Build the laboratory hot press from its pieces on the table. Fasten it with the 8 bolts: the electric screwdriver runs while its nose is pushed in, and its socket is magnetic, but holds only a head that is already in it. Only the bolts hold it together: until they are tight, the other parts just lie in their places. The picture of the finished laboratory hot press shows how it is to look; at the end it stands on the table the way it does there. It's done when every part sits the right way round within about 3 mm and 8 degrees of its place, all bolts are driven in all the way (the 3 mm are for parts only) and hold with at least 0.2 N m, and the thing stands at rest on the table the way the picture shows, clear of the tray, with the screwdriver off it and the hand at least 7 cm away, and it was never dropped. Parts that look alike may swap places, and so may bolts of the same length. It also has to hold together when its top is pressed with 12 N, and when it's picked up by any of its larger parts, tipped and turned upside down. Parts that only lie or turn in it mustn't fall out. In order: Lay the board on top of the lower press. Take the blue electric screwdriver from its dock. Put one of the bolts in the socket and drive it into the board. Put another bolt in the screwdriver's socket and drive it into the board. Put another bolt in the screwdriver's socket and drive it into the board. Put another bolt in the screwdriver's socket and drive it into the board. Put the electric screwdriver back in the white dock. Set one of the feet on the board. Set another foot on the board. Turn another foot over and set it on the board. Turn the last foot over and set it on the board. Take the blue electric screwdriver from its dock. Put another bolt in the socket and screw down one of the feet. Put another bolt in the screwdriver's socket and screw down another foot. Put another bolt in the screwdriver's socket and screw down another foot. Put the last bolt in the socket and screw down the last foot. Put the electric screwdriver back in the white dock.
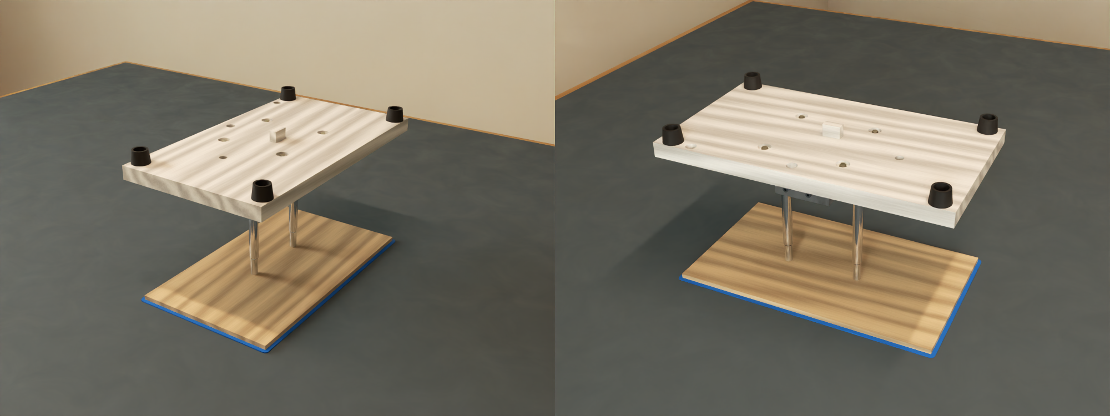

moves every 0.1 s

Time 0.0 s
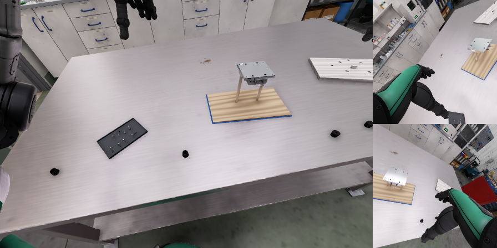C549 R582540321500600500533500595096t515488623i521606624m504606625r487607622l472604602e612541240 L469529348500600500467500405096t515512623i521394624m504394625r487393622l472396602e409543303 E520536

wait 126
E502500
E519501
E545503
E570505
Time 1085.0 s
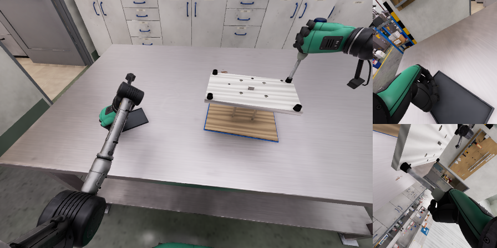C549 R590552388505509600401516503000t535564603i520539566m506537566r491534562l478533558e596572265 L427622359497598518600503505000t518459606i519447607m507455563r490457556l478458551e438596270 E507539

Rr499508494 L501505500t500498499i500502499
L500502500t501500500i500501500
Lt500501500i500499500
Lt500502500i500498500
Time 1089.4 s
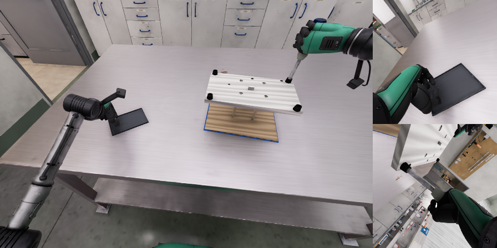C549 R590552388505509600401515503000t535564603i520539566m505537566r491534562l478533558e596572265 L428617361515598510541503409003t517467607i518440607m506457574r490460566l479461560e409595254 E507539

L499497502500519500500
L499497503500518499500
Ri500508491 L500497503500518499500
Rr499508494 L500498502500519500500
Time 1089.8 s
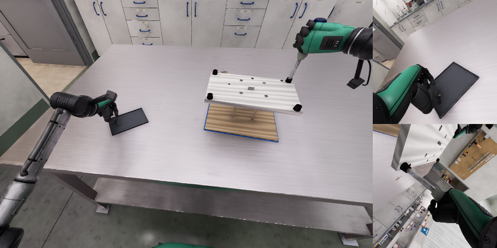C549 R590552388505509600401515503000t535564603i520539566m505537566r491534562l478533558e596572265 L428616361518598505515503401003t517467607i518440607m506457574r490460566l479461560e403591254 E507539

L500498502500519500500
Rl501508489 L500498502500519500500
L501497503500519500500
L501498502500519500500
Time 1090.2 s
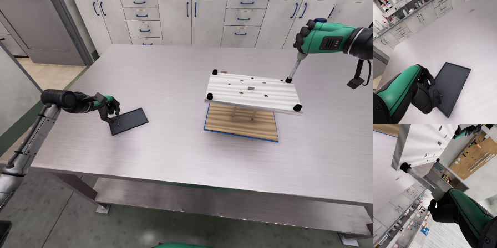C549 R590552388505509600401516503000t535564603i520539566m505537566r491533561l478533558e596572265 L428615362518598500486503401003t517467607i518440607m506457574r490460566l479461560e399587257 E507539

L500498502500518499500
Rl501508490 L500499502500518499500
Rm500509495 L501498502500519500500
L501498502500519500500
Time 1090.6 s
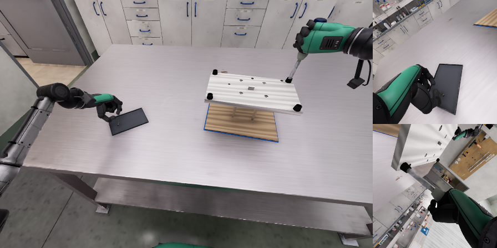C549 R590552388505509600401516503000t535564603i520539566m505537566r491533561l478533558e596572265 L428614362518598496460503409003t517467607i518440607m506457574r490460566l479461560e398583261 E507539

L500499502500519500500
L500500502500519500500
Rr499509495 L501500502500519500500
L501500502500519500500
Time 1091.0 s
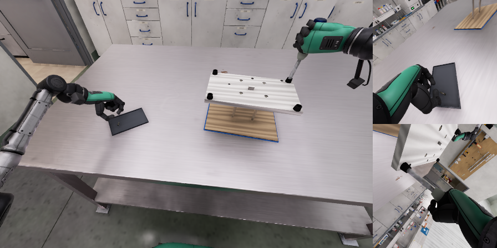C549 R590552388505509600401516503000t535564603i520539566m506537566r491534562l478533558e596572265 L428614362516598491436503424003t517467607i518440607m506457574r490460566l479461560e399580268 E507539

L501500502500519500500
L501500502500518500500
Rl500507490 L501500501499518500500
L501501501499519500500
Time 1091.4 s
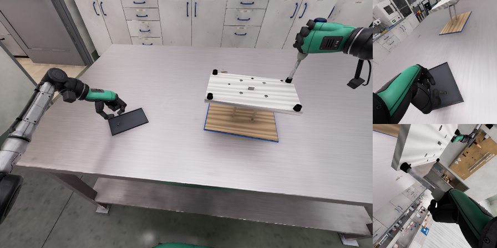C549 R590552388505509600401516503000t535564603i520539566m506537566r491534562l478533558e596572265 L428614362513598487417503444003t517467607i518440607m506457574r490460566l479461560e402576276 E507539

L501500502500518500500
L501500502500515500500
L501502501500511500500
L501505501500507500500
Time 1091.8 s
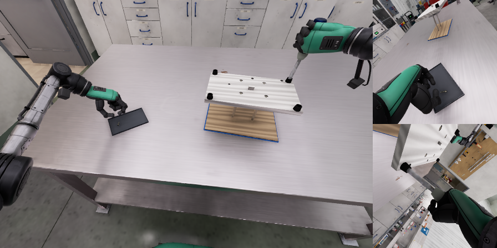C549 R590552388505509600401516503000t535564603i520539566m506537566r491534562l478532558e596572265 L428614362510598484407504464003t517467607i518440607m506457574r490460566l479461560e406572283 E507539

L500506501500504501500
hold
hold
hold
L500500500
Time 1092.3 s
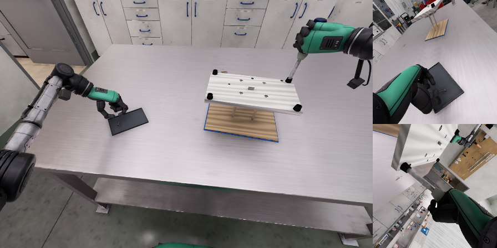C549 R590552388505509600401516503000t535564603i520539566m506537566r491534562l478532558e596572265 L428616363509598484406503467003t517467607i518440607m506457574r490460566l479461560e407571284 E507539

hold
hold
hold
Ri500507490
Rl501508491
hold
hold
hold
hold
Rl500507490
hold
hold
hold
hold
Ri501507490
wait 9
Rr498508494
hold
Rr499508494
Ri500508491
hold
hold
hold
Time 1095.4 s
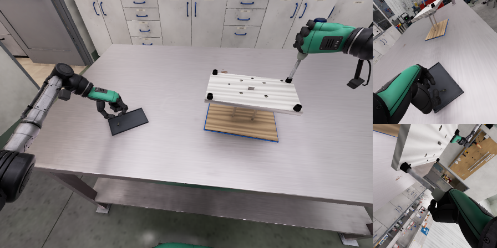C549 R590552388505509600401515503000t535564603i520539566m506537566r490533562l478533559e596572265 L428616362509598484406503467003t517467607i518440607m506457574r490460566l479461560e407572284 E507539

L500502500500501500500
L500508499500503500500
L500513498500505500500
L500513498499506500500
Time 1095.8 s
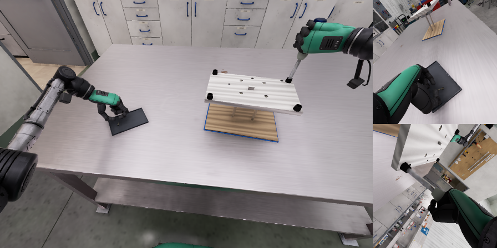C549 R590552388505509600401515503000t535564603i520539566m506537566r490533562l478533559e596572265 L428619362508598484404503472003t517467607i518440607m506457574r490460566l479461560e408572284 E507539

L500511499499505500500
L500509500500504500500
L500507500500503500500
L500505501500502500500
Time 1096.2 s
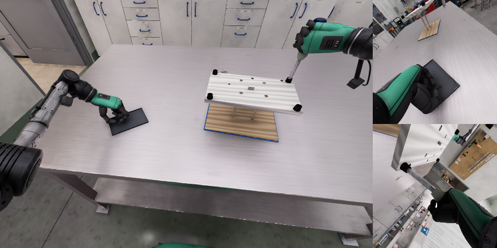C549 R590552388505509600401516503000t535564603i520539566m506537566r490533562l478533559e596572265 L428623361507598483403503478003t517467607i518440607m506457574r490460566l479461560e410571286 E507539

L500504501500502500500
Rr500509495
L501501500
hold
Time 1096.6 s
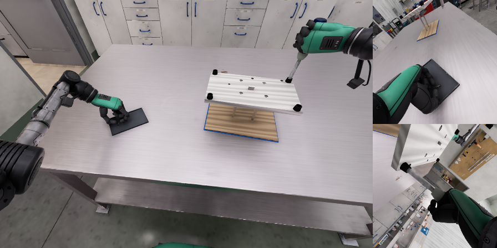C549 R590552388505509600401515503000t535564603i520539566m506537566r491534562l478533559e596572265 L428623361507598483402503479003t517467607i518440607m506457574r490460566l479461560e411570287 E507539

hold
L500501501
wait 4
Rr499508494
L500502500500500501500
Rl501507489 Lt500501499
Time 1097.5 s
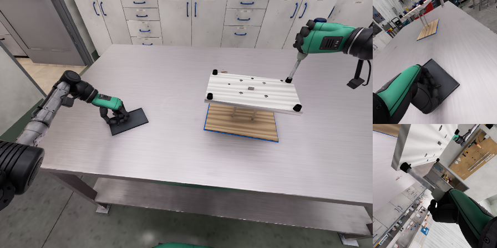C549 R590552388505509600401515503000t535564603i520539566m506537566r491534562l478533559e596572265 L428623361506598483402502479003t518466606i518440607m506457574r490460566l479461560e411570287 E507539

hold
Lt500499500i500501500
L500502501t500499500i500502499m500500499l500500499
Rl501508490 Lt501496499i501504498m500500497r500500497l500500498
Lt501495498i501505498m500500497l501500497
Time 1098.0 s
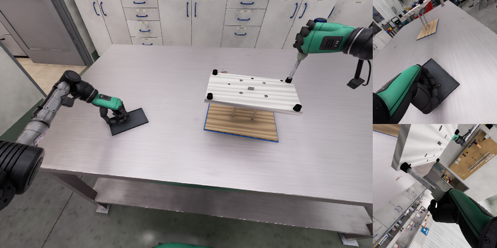C549 R590552388505509600401516503000t535564603i520539566m506537566r491533561l478532558e596572265 L427624361506598483402502479001t518465605i518442606m506457573r490460565l479461559e411570287 E507539

Lt500498499i500502499m500500497r500500497
Lt500498500i500502500m500500497r500500497l501500497
L501501501t500498500i500502500m500500497r500500497
Ri501507490 Lm500500497r500500497l500500498
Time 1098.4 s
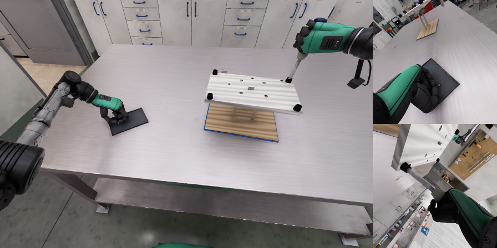C549 R590552388505509600401516503000t535564603i520539566m506537566r491533561l478533558e596572265 L427624361506598483402502479000t518461604i519445606m507457569r491460561l480461555e411570287 E507539

L501502500i500501500m500500497r500500497l500500498
Lt500499500i500501500m500500497l500499498
Rr498509495 Lt500498500i500502500m500500497r499499498
Lm500499498l500499499
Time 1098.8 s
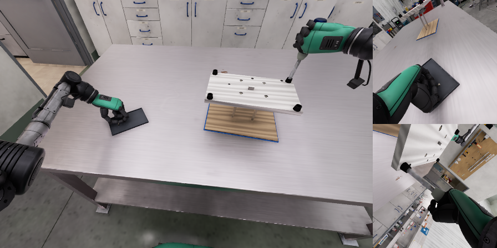C549 R590552388505509600401516503000t535564603i521539566m506537566r491533562l478533558e596572265 L428624361506598483402502479000t518460604i519446606m507456565r490460558l479460553e411570287 E507539

L500502501t500497500i501503500m500499498l500499499
Ri500508490 Lr500499499l500499499
Rr499509495 Lm500499499l500499499
Rm499508495 L500503500t500496499i500504499r500499499
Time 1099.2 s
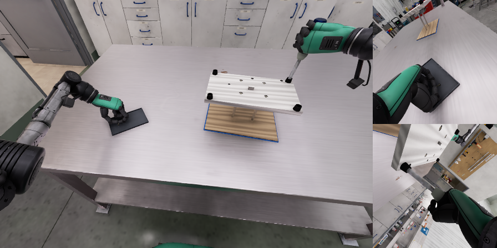C549 R590552388505509600401515503000t535564603i520539566m506537566r490534562l478533558e596572265 L428624362506598483402503479000t519460605i520447607m507455563r490459557l478459552e411570287 E507539

Rl500508491 Li500504498r500499499l500499499
Lr500499499
Lr500498499
Rl500507490
Rr500508494
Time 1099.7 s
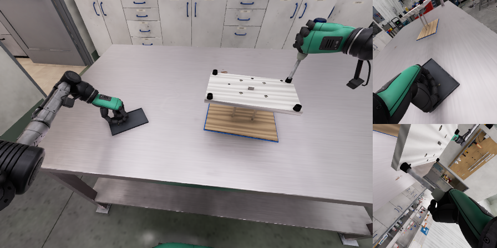C549 R590552388505508600401515503000t535564603i520539566m505537566r490534562l478533559e596572265 L428624361506598483402503479000t518460605i519447607m507455563r490457556l478458551e411570287 E507539

Le510507501
hold
hold
hold
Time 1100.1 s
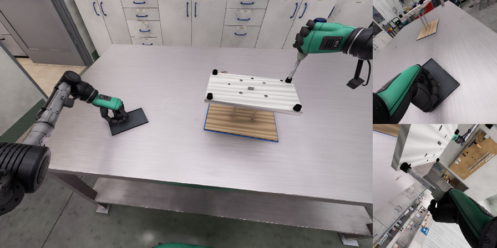C549 R590552388505508600401515503000t535564603i520539566m505537566r491534562l477533559e596572265 L427624362506598483402503479000t518460605i519447607m507455563r490457556l478458551e413572287 E507539

Rm500509495 L500501500
L501499500
L501497500t500496498
L500495501
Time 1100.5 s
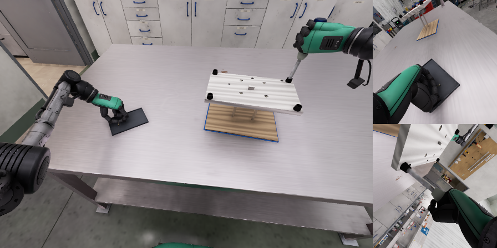C549 R590552388505509600401515503000t535564603i520539566m505537566r491534562l477533559e596572265 L428623361506598483402502479000t518459605i519447607m507455563r490457556l478458551e413572287 E507539

L500496501
hold
hold
hold
Rr499509495
Rl501508490
hold
Rm500508495
hold
hold
Ri500508491
hold
hold
hold
hold
hold
Rl500507490
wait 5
Ri501507490
Rr498508494
hold
Rr499508494
hold
hold
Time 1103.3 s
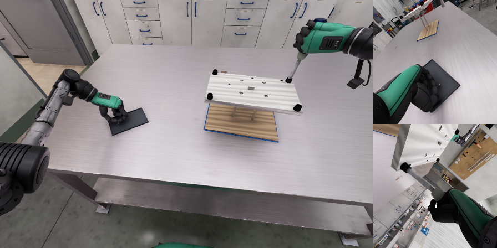C549 R590552388505509600401515503000t535564603i520539566m505537566r491534562l478533559e596572265 L428622361506598483402502479000t518459605i519447607m507455563r490457556l478458551e413572287 E507539

hold
hold
Rl501508490
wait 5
Ri500508491
hold
hold
hold
hold
Rr500509495
hold
hold
hold
hold
Rl500507490
hold
hold
Rm500509495
Rr499508495
Lt501496498
hold
hold
Rr499508494
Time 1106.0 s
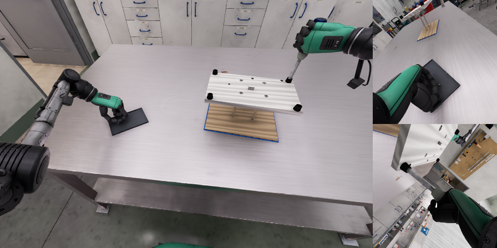C549 R590552388505509600401516503000t535564603i520539566m506537566r491534562l478533558e596572265 L428622361506598483402502479000t518459605i519447607m507455563r490457556l478458551e413572287 E507539

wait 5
Rl501507489
hold
hold
R500505501 L501499500499500499500
R500502501500500500500 L503495500496498499500
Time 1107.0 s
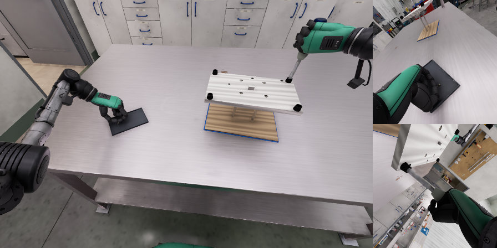C549 R590552388505509599401516503000t535564603i520539566m506537566r491533561l478532558e596572265 L428622361507598482402503479000t518459605i519447607m507455563r490457556l478458551e413572287 E507539

R500499501499500500500r499509495 L507490501492495498500
R500497500l501508490 L516487499488492496500
R500494500500500500500 L526485496486491494500
R500490499 L530486494486491492500
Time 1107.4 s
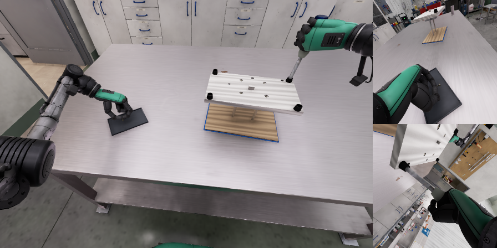C549 R590550387504510599401516503000t535564603i520539566m506537566r491534562l478533558e597570265 L436616359516593466406504467000t518459605i519447607m507455563r490457556l478458551e415570289 E507539

R500484499500501501500 L530487493486490491500
R498479498499503501500i501507490 L529489494486491491500
R493474498498507501500 L528490495486491491500
R481472495497512501500 L528490496486492490500
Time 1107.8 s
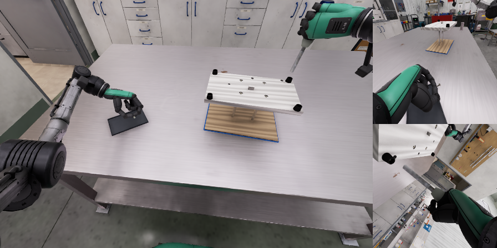C549 R588541387512512599402515510000t535564603i521539566m506537566r491534562l478533558e598568266 L449611357533581452412508453000t518459605i519447607m507455563r490457556l478458551e420573289 E507539

R468473490497516501500 L527491495486492490500
R460479486497518502500 L527490494485493490500
R457486484497518503500 L527491494484494490500
R456493483497519503500i500507490l500508491 L528491494484494491500
